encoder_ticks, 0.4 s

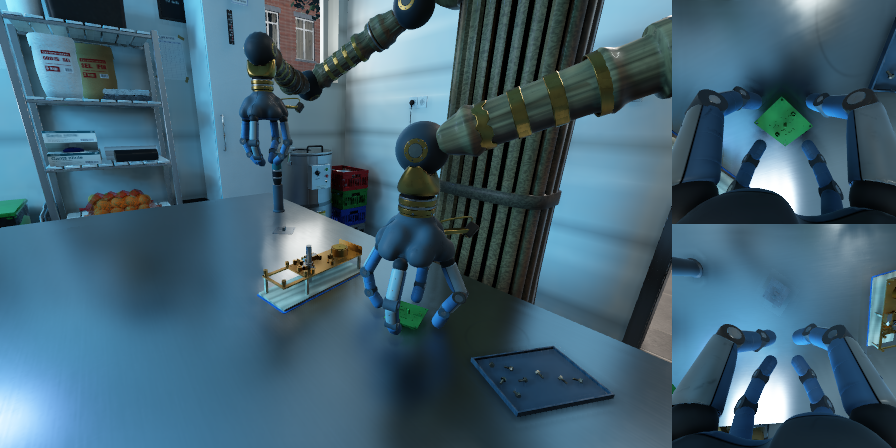R joints 72 62 -95 118 63 -99 7, 561 -336 239, 0 0 -100, 78 62 0, 40, tips 0 -29 179, 30 0 179, 0 30 179, -30 1 179. L joints 51 67 -123 103 57 -67 -3, 549 208 24, 0 0 -100, -37 93 0, 91, tips 0 56 179, 56 0 179, 0 -55 179, -56 0 179. Torso joints 472. Base. Camera 945 519 345, -57 -76 -32, -80 60 1
2866,2753,971,3394,2765,921,2125,40,0,-29,179,30,0,179,0,30,179,-30,1,179,2631,2805,654,3218,2696,1287,2018,91,0,56,179,56,0,179,0,-55,179,-56,0,179,472,0,0,2048

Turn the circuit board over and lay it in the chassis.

2866,2753,971,3394,2765,921,2125,40,0,-30,179,31,0,179,0,30,179,-30,1,179,2630,2801,652,3213,2693,1290,2016,89,0,53,179,53,0,179,0,-52,179,-53,0,179,472,0,0,2048
